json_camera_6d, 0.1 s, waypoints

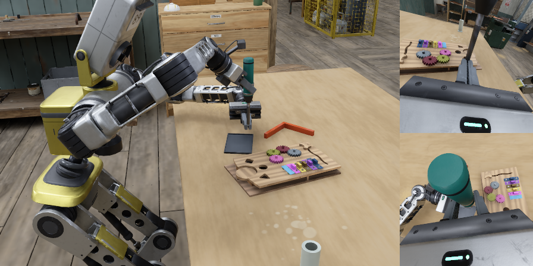R 157 -146 1337, 67 47 57, 43 37 -82, 33. L 162 -26 1406, 2 58 -82, -100 4 1, 2. Base. Camera 691, -4 -90 -43
{"right": {"position": [0.157, -0.146, 1.337], "rotation": [0.601, -0.798, -0.050, 0.428, 0.374, -0.823], "gripper": 0.033}, "left": {"position": [0.162, -0.026, 1.406], "rotation": [-0.039, -0.816, -0.576, -0.999, 0.041, 0.010], "gripper": 0.002}, "base": [0.000, 0.000, 0.000]}

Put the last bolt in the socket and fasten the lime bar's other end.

{"right": {"position": [0.156, -0.147, 1.336], "rotation": [0.603, -0.796, -0.053, 0.429, 0.378, -0.820], "gripper": 0.001}, "left": {"position": [0.162, -0.026, 1.406], "rotation": [-0.040, -0.811, -0.583, -0.999, 0.043, 0.010], "gripper": 0.016}, "base": [0.000, 0.000, 0.000]}
